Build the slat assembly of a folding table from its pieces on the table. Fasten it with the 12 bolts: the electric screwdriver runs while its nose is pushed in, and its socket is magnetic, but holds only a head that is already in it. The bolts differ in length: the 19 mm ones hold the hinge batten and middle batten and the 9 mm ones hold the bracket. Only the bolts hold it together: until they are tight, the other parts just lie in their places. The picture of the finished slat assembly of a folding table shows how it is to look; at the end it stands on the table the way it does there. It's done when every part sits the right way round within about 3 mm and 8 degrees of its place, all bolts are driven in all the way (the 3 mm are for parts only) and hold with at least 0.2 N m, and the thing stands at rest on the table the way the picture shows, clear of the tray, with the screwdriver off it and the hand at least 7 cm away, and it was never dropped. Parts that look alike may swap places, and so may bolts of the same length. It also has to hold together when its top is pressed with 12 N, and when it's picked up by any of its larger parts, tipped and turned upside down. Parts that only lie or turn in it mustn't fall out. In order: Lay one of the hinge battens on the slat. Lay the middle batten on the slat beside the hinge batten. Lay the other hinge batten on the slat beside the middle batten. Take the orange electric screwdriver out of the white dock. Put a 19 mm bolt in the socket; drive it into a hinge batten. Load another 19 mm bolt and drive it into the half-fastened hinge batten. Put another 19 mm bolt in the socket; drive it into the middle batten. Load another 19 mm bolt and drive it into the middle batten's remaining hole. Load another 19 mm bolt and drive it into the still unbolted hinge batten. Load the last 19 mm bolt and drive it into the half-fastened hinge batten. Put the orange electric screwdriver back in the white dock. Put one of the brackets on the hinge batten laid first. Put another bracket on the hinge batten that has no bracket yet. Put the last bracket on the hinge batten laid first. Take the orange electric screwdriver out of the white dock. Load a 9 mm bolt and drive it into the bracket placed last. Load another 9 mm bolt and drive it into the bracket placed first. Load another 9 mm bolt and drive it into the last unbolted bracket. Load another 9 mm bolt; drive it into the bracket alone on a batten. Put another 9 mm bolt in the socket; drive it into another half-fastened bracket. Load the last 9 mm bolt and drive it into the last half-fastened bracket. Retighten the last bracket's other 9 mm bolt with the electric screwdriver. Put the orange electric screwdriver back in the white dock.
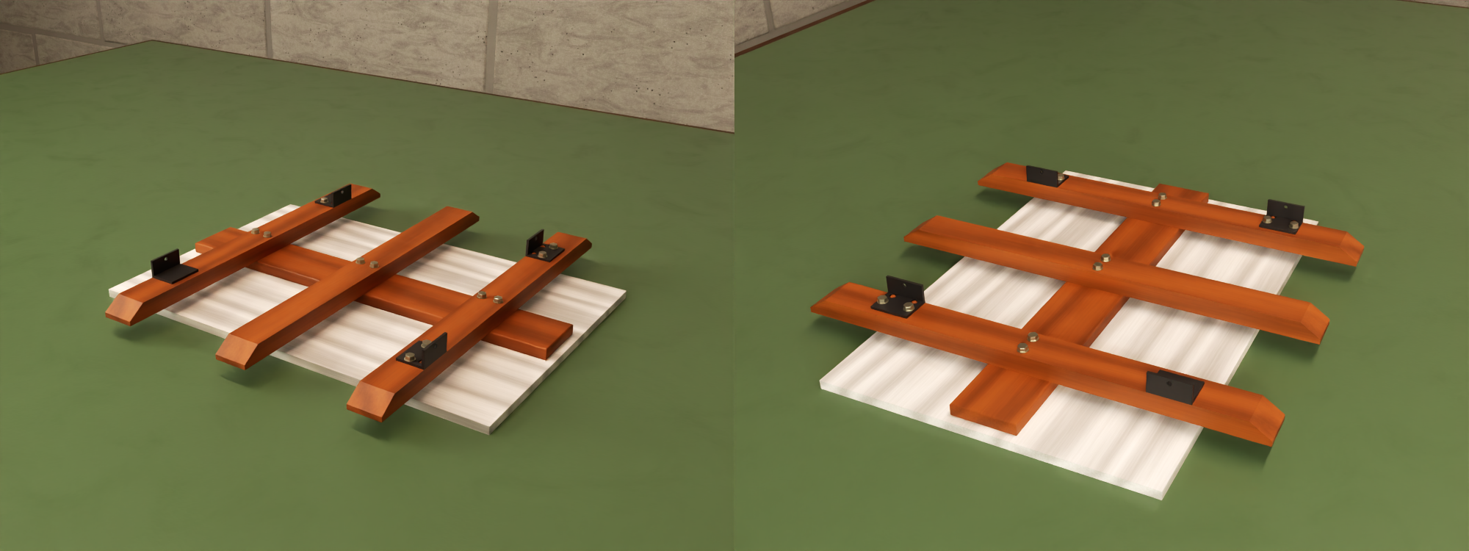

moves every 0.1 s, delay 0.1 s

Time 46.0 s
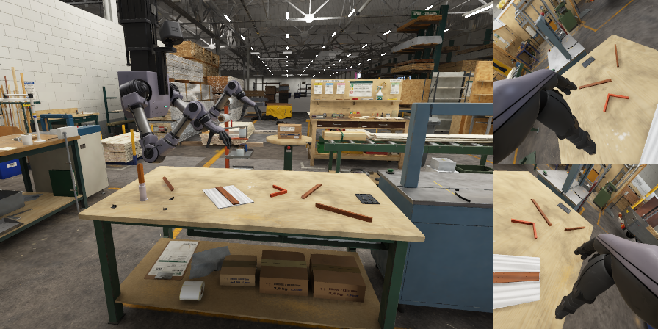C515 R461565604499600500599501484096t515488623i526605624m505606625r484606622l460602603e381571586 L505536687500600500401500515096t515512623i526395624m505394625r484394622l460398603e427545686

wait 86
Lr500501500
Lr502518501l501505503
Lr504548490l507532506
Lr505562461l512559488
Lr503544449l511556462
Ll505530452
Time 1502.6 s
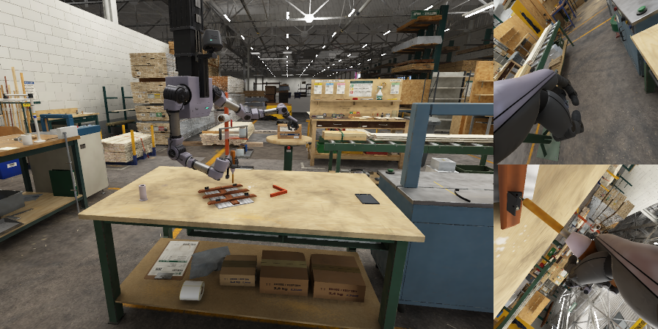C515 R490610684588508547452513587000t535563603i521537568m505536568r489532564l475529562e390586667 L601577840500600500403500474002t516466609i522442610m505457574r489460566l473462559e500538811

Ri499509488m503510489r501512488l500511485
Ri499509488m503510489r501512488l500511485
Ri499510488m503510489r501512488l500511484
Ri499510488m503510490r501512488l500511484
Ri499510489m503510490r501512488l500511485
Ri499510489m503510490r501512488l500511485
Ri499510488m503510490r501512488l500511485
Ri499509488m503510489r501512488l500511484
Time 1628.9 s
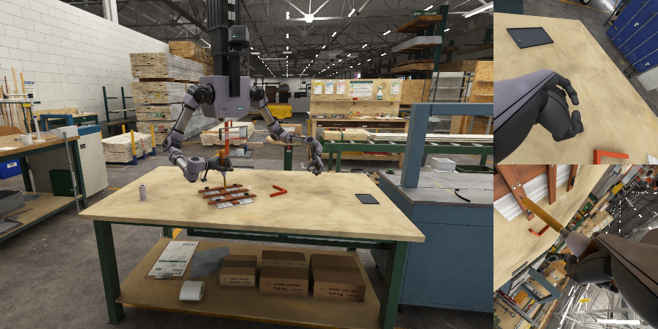C515 R479595609599501486513516598000t535563603i521537568m505536568r489532564l475529562e386574654 L602620664429552452430457557002t515466609i522441610m505457574r489460566l473463560e557571755

R483525496503503506500i498509489m503510489r502512488l500511484 L535498538513492498500
R495523500i498509489m503510489r502512488l500511484 L538497540513492497500
R501513502i498509489m503510489r502512488l500511485 L539498539513492496500
Ri498510489m503510490r502512488l500511485 L538499537513491496500
Ri498510489m503510490r502512488l500511485 L536499535512491495500
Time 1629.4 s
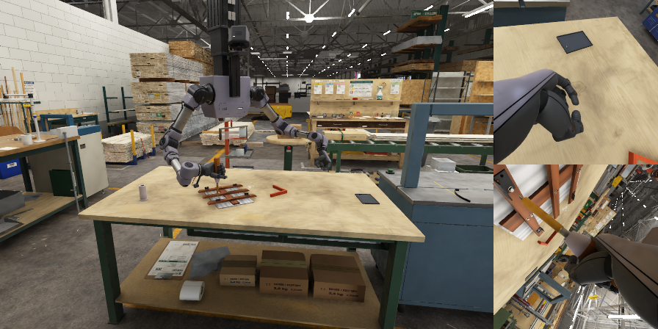C515 R473604608598508483516512598000t535563603i521537568m505536568r489532564l475529562e381571654 L621620685438566456421450535002t515466609i522441610m505457574r489460566l473463560e566562765

Ri498509489m503510490r502512488l500511484 L536499536512490495500
Ri498509489m503510489r502512488l500511484 L535500537512490494500
Ri498509489m503510489r502512488l500511485 L535500537512489494500
Ri498509489m503510489r502512488l500511485 L536499537512489493500
Ri498509489m503510490r502512488l500511485 L537495536511489492500
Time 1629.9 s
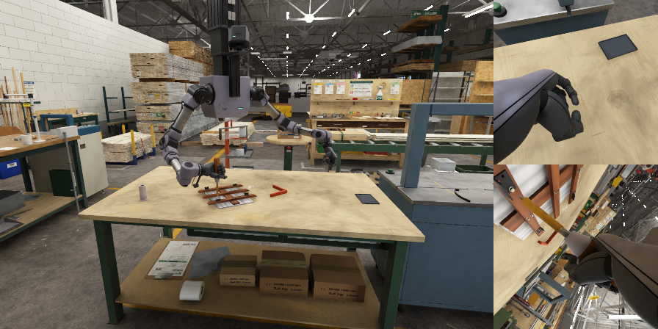C515 R473604608598509483516513598000t535563603i521537568m505536568r489532564l475529562e381572654 L639620704453579461413452510002t515466609i522441610m505457574r489460566l473463560e571555769

Ri498509488m503510490r502512488l500511484 L538488535511489491500
Ri498509488m503510490r502512488l500511484 L536482534510488490500
Ri498510489m503510489r502512488l500511485 L535476533510488490500
Ri498510489m503510489r502512488l500511485 L532471531509489490500
Ri498510489m503510489r502512488l500511485 L529466526508490490500
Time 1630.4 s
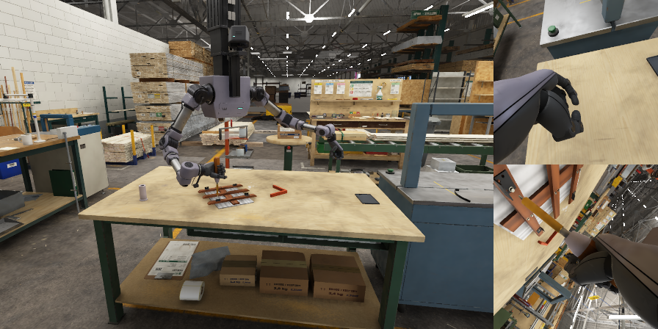C515 R473604608598509483516513598000t535563603i521537568m505536568r489532564l475529562e381572654 L658612722473591469407467484002t515466609i522441610m505457574r489460566l473463560e575549772

Ri498509489m503510490r502512488l500511484 L527461523507490489500
Ri498509489m503510490r502512488l500511484 L526459520507491489500
Ri498510489m503510490r502512488l500511485 L526460518507491488500
Ri498510489m503510489r502512488l500511485 L526463517506491488500
Ri498510489m503510489r502512488l500511485 L521480514504493490500
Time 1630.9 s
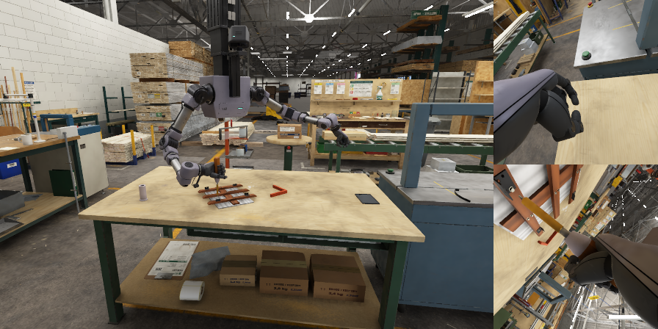C515 R473604608598508483516513598000t535563603i521537568m505536568r489532564l475529562e381572654 L673592734496598479407489465002t515466609i522441610m505457574r489460566l473463560e580537777

Ri498509489m503510489r502512488l500511484 L512506509502496495500
Ri498509489m503510490r502512488l500511484 L503521503
Ri498509489m503510490r502512488l500511485 L499516500
Ri498510489m503510490r502512488l500511485
Ri498510489m503510489r502512488l500511485
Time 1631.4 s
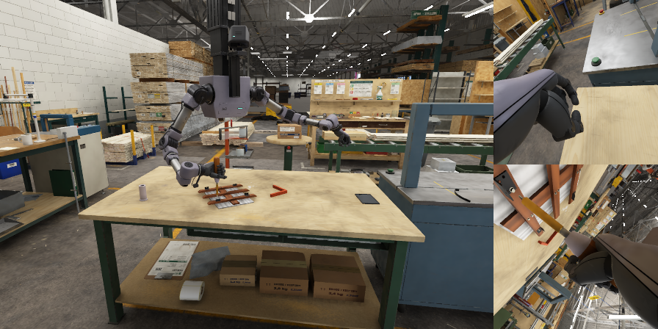C515 R473604608598509483516513598000t535563603i521537568m505536568r489532564l475529562e381572654 L678594737503598481408495460002t515466609i522441610m505457574r489460566l473463560e579540774

Ri498509489m503510489r502512488l500511484
Ri498509489m503510489r502512488l500511484
Ri498509488m503510490r502512488l500511485
Ri498510488m503510490r502512488l500511485
Ri498510489m503510490r502512488l500511485
Ri498510489m503510489r502512488l500511484
Ri498510489m503510489r502512488l500511484
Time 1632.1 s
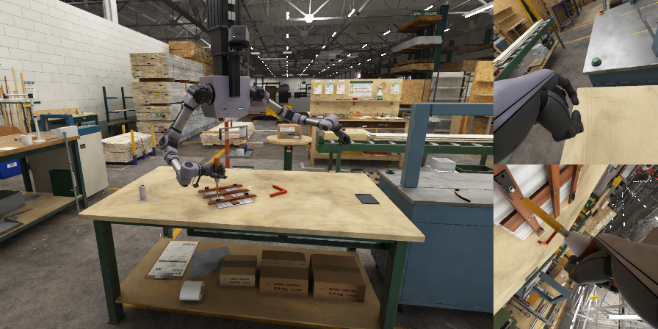C515 R473604608598509483516513598000t535563603i521537568m505536568r489532564l475529562e381572654 L678594737503598482408496460002t515466609i522441610m505457574r489460566l473463560e579541774

Ri498509489m503510489r502512488l500511485
Ri498509489m503510490r502512488l500511485
Ri498510489m503510490r502512488l500511485
Ri498510489m503510490r502512488l500511484
Ri498510489m503510489r502512488l500511484
Ri498509489m503510489r502512488l500511485
Ri498509489m503510489r502512488l500511485
Ri498509489m503510490r502512488l500511485
Ri498510489m503510490r502512488l500511484
Ri498510489m503510490r502512488l501511484
Ri498509489m503510489r502512488l500511485
Ri498509488m503510489r502512488l500511485
Ri498509488m503510489r502512488l500511485
Ri498510489m503510490r502512488l501511484
Ri498510489m503510490r502512489l501511484
Ri498510489m503510490r502512489l500511485
R498503500i498510489m503510489r502512488l500511485
R496508501i498509489m503510489r502512488l500511485
